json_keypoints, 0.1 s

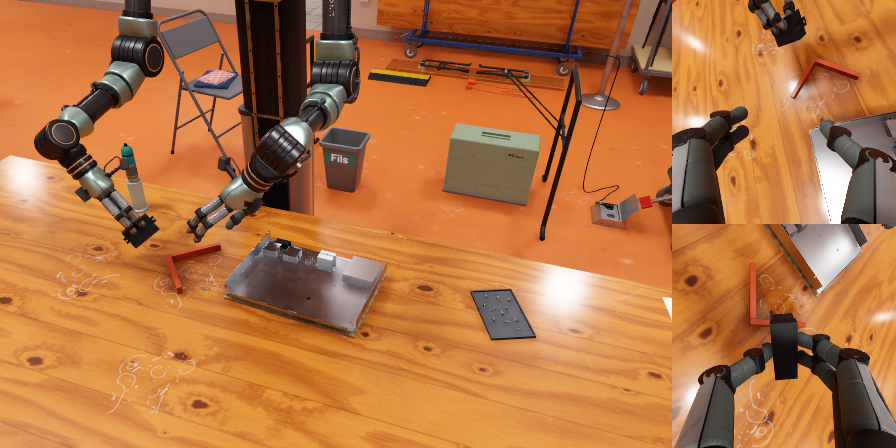R 448 -97 135, -4 60 -80, 64 63 44, 20, tips 0 -18 145, 12 19 146, -12 19 146. L 480 129 201, 12 -60 -79, -91 26 -33, 79, tips 0 49 145, 12 -47 147, -12 -48 146. Base. Camera 1241 639 827, -78 -26 -57, -32 95 2
{"right": {"points": [453.5, -169.2, 231.1, 435.5, -109.9, 126.4, 461.3, -84.5, 144.1], "thumb": [0.0, -18.3, 144.8], "index": [11.5, 19.2, 146.3], "middle": [-11.5, 19.1, 146.5]}, "left": {"points": [466.0, 201.1, 295.9, 434.8, 141.4, 184.8, 524.9, 115.6, 217.8], "thumb": [0.0, 49.0, 145.4], "index": [11.5, -47.4, 146.8], "middle": [-11.5, -47.6, 146.4]}, "base": [0.0, 0.0, 0.000]}

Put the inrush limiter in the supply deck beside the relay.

{"right": {"points": [472.6, -149.7, 227.0, 463.2, -73.8, 133.6, 473.8, -56.8, 149.9], "thumb": [0.0, -3.5, 138.9], "index": [11.5, 6.7, 142.3], "middle": [-11.5, 6.6, 142.5]}, "left": {"points": [483.6, 184.9, 275.4, 441.4, 103.6, 183.3, 538.5, 92.6, 202.4], "thumb": [0.0, 49.2, 145.4], "index": [11.5, -46.9, 146.4], "middle": [-11.5, -48.0, 146.3]}, "base": [0.0, -0.1, 0.000]}
